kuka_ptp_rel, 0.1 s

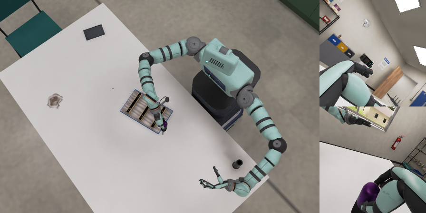R joints 99 46 -59 88 120 -73 37, 555 22 270, -20 22 -95, 62 78 5, 17, tips 12 19 104, 13 59 106, 5 38 53. L joints 69 97 -72 79 18 70 135, 569 396 340, 3 -99 14, -99 -4 -11, 81, tips 13 10 103, 18 -87 105, 3 -90 105. Torso joints 166. Base. Camera 833 428 1909, -19 -29 -94, -76 64 -5

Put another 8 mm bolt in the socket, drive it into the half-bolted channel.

R: PTP_REL {A1 0.66, A2 0.02, A3 -0.97, A4 2.07, A5 -2.35, A6 1.60, A7 4.82}
R: GRIP(2.5)
